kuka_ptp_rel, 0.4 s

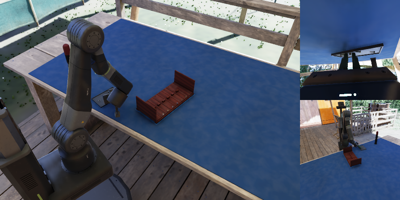R joints -9 30 118 89 45 42, 377 208 18, 25 75 -61, -95 31 0, 12. Torso joints 303. Base. Camera -75 -755 958, 44 59 -68, 79 -61 -2

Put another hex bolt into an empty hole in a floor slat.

PTP_REL {A1 -0.18, A2 -0.23, A3 0.06, A4 -0.03, A5 -0.30, A6 0.00}
GRIP(0.0)
